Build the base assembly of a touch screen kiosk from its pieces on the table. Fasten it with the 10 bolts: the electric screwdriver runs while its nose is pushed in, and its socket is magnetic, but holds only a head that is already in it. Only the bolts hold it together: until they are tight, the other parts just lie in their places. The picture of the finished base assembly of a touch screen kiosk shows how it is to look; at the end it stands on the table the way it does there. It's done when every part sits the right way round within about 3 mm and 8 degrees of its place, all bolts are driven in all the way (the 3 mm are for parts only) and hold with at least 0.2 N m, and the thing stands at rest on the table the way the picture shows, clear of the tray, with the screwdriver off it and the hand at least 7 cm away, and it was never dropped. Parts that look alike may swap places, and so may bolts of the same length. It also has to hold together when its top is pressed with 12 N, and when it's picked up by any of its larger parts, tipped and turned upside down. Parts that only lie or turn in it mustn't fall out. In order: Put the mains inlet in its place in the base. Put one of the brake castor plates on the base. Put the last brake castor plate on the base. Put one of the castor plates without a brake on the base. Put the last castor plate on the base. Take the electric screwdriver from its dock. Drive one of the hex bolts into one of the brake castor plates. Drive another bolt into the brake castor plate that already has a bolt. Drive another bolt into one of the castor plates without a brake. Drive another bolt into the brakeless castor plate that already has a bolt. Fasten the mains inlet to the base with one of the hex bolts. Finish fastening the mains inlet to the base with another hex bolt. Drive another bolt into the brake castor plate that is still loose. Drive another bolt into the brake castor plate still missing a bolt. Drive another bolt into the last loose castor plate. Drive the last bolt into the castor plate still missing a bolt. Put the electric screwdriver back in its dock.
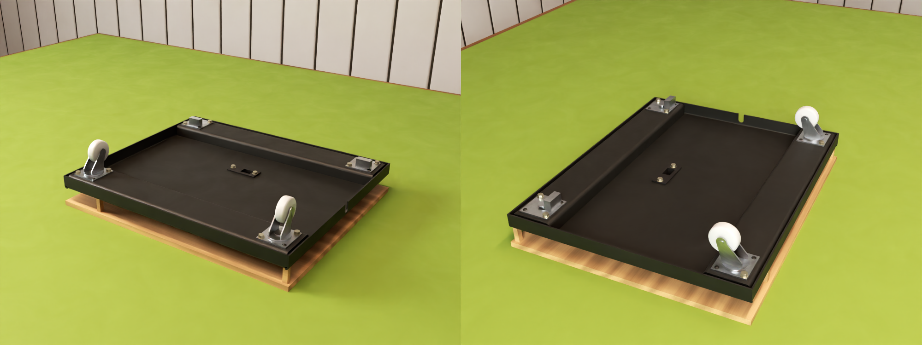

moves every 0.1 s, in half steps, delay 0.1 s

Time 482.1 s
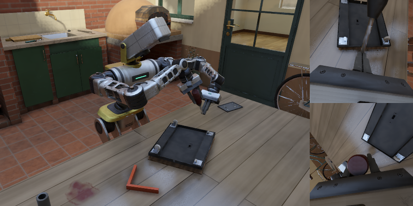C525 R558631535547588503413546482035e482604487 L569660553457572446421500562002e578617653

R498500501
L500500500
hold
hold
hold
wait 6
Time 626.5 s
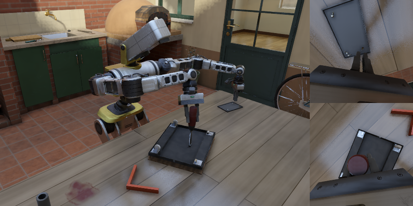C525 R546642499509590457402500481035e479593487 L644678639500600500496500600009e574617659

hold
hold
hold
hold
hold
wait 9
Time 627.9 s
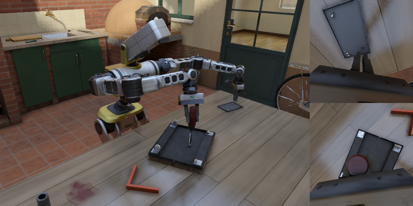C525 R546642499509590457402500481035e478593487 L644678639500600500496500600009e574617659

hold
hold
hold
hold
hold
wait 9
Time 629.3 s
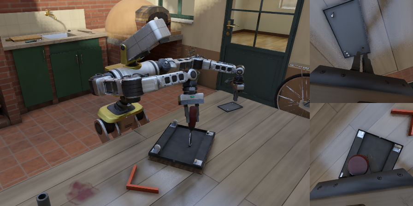C525 R546642499509590457402500481035e479593487 L644678639500600500496500600009e574617659

hold
hold
hold
hold
hold
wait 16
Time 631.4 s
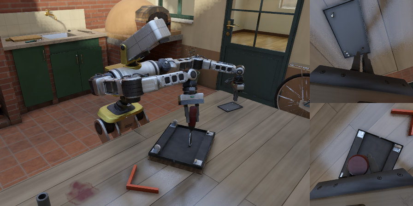C525 R546642499509590457402500481035e479593487 L644678639500600500496500600009e574617659

hold
hold
hold
hold
hold
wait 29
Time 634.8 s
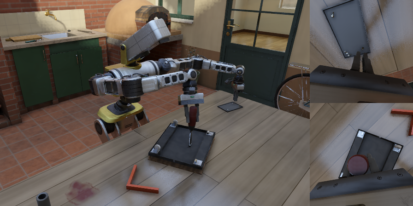C525 R546642499509590457402500481035e479593487 L644678639500600500496500600009e574617659

hold
hold
hold
hold
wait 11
R498500501
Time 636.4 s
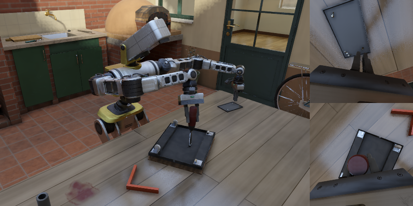C525 R546642499509590457402500481035e479593487 L644678639500600500496500600009e574617659

R496502500
R493504500
R494504499500502500500
R497506499
R497506499
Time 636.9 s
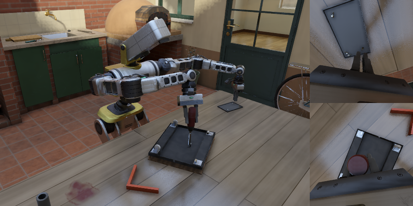C525 R544643499508590457402500482035e478593486 L644678639500600500496500600009e574617659

R500504500
R500504500
R501504502
R500504500
R500502500
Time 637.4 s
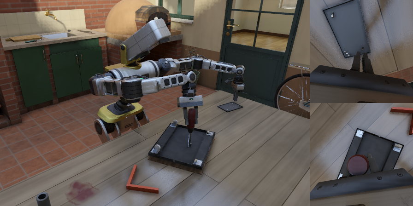C525 R544645499508590457402500482035e478594486 L644678639500600500496500600009e574617659

hold
hold
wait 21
R500500500 L501500502500500496500
R500504500 L501504502501498490500
R500508500499500498500 L501508502501498483500
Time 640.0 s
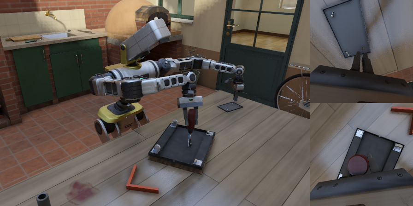C525 R544646499508590457402500482035e478595486 L644679639502600500496500600009e574616659

R500510500 L500510500501498476500
R499514498 L503510501502498470500
R499514498 L503510501501496468500
R500514500 L502510499501496471500
L502512499502498473500
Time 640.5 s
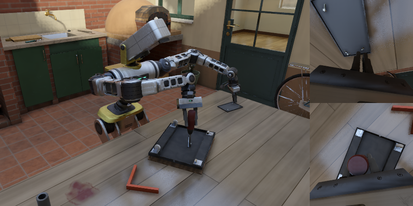C525 R544647499509590457402501482035e478595486 L644681640527596502493500600009e568608667

L502512499500500481500
R502512499 L500510500
L500508500
L502508499500500500503
L502504499500500500503
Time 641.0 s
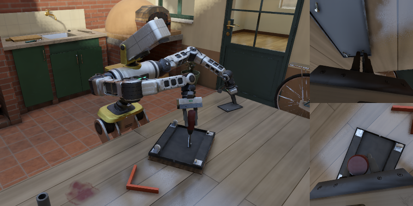C525 R544647499509590457402501482035e478596486 L644684639537593502492501600009e565604669

R500512500 L500502500500500500503
L498502501500500504496
L496502500501500509500
L492502498499500517500
R500512500 L487502499498500527500
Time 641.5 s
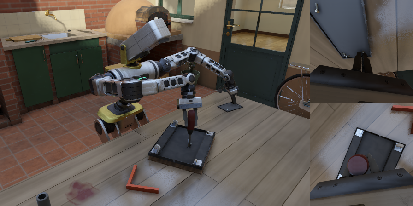C525 R544647499509590457402501482035e478596486 L643684640533594502492500600005e566605669

L490504499498500534500
L493504500498500537500
L494504499497500533500
R499514498 L496502498498500523495
L497502499499500513500
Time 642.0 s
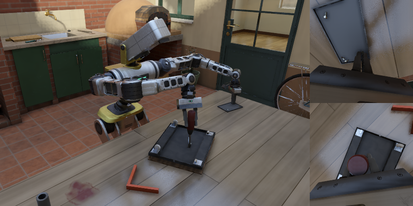C525 R544648500509590456402501482035e478596486 L641685639504600500492501600005e572614663

hold
R502512499 L500502500501500502500
L502500499
R502514499
hold
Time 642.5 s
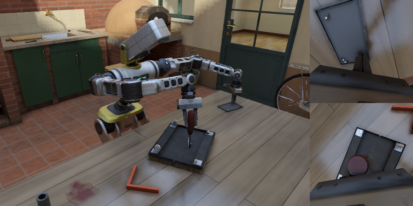C525 R544648499509590457402501482035e478596486 L641685639500600499492501600002e573616661

hold
hold
L500502500
hold
hold
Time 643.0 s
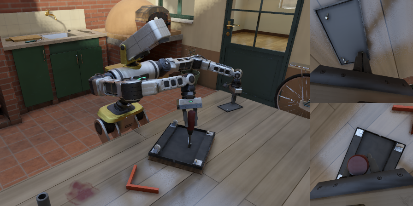C525 R544648499509590457402501481035e478596486 L641685639500600499492501600002e573616661

hold
hold
hold
hold
hold
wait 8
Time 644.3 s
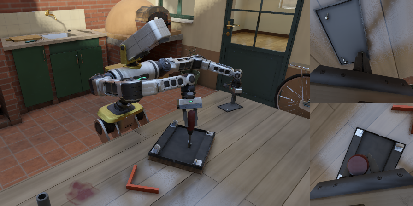C525 R544648499509590457402501482035e478596486 L641685639500600499492501600002e573616661

hold
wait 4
R500510500 L502496499
R500504500 L502484499
R500498500 L492474488497496502500
R500490500 L470470465489488509500
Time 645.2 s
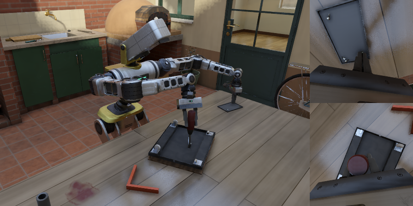C525 R544647500509590457402501482035e478596486 L641683639500600499492501600002e573616661

R500474500 L449472440484482515500
R498446501 L438478426480480517500
R503434512505490497500 L432484420480478520500
R514452534513468491500 L431486418479476523500
R523472551518450484500 L433486417480476525500
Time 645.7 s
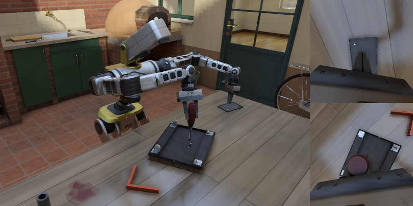C525 R545637501513591460403503476035e477591486 L626677621487598483474514596002e571612664

R526484562519440478500 L433486417480476525500
R528490565520438475500 L434486419481478526500
R526492566518438472500 L433486422481478526500
R526492566514438467500 L433488422482478528500
R526490566511440465500 L431488423482478528500
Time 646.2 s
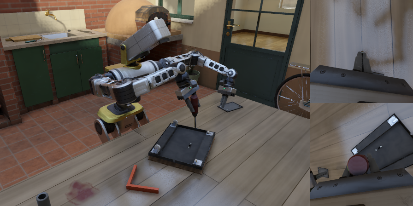C525 R552633518547588493434530431035e470596480 L608673600471588462450520584002e569610665

R526488566507442462500 L432488420483480530500
R524488563505446459500 L432486420483482530500
R520488556504454462500 L432484420484482531500
R514490544504466469500 L432480420487482532500
R508492528501478480500 L435480421487484532500
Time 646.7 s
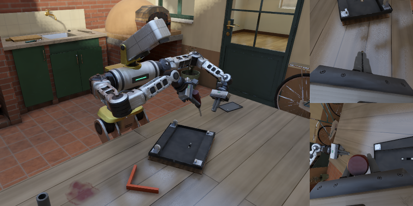C525 R558631533568569524483547413035e466609476 L591669580458573446433515572002e570611665

R503496512501490490500 L435480421487484532500
L439484427488486529500
L448488438491490523500
L461492451495494515500
L474494467497498507500
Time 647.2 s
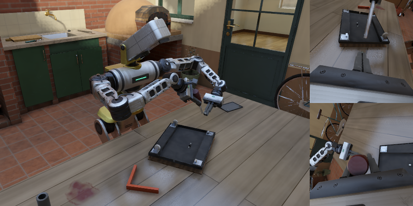C525 R559630537572562532496549413035e465612475 L574665559448553433421501561002e573617661

L486496483
L496500493
L499500498
hold
hold
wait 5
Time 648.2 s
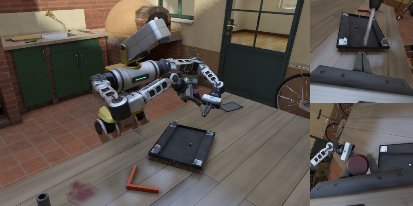C525 R559630537572562531496549413035e465612475 L571664555448551432421500561002e574620659

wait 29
L496496498
L491492494
L492488491
L493490493
L496490493
L496492493
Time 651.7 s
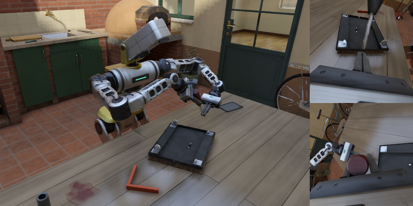C525 R559630537572562531496549413035e465612475 L570662554448551432421500561002e575620658

L497494495
L498494497
L498496497
L497500495
L497502495
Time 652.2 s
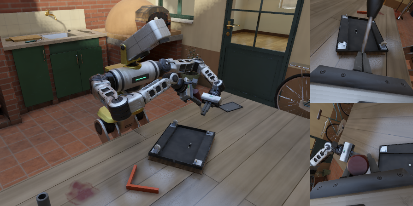C525 R559630537572562531496549413035e465612475 L569661553448552432421500561002e575620658

hold
L496500498507500496500
L497498499517500486500
L500496500525500479500
L502494503528500480500e511494484
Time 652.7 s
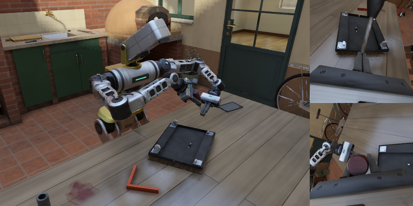C525 R559630537571563531496548412035e465611475 L568661552450558436421500561002e576621657

R501498502 L502494503519498485500
L500496500507498493500
L500500500502500499500
hold
hold
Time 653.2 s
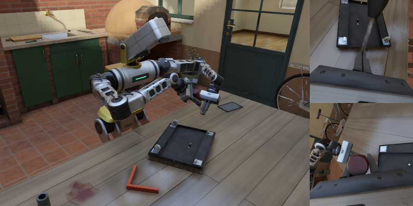C525 R559630537572562531496548413035e465611475 L569660553458572445421500561002e577620654

hold
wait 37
L499500498500500500514
L499500498500500500512
hold
hold
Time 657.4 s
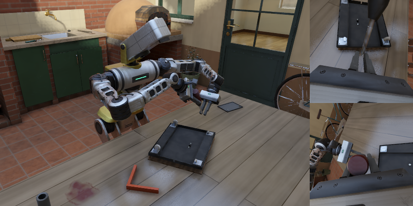C525 R559630537572562532496549413035e465612475 L569660553458572445421500561014e577620654

L501500502
L506500510
R499496498 L519500519504496502497
R496488493504502502500 L546506523517482508507
R494480487510510505500 L570512524529464515500
R495476477528526513500 L581518522538452518500
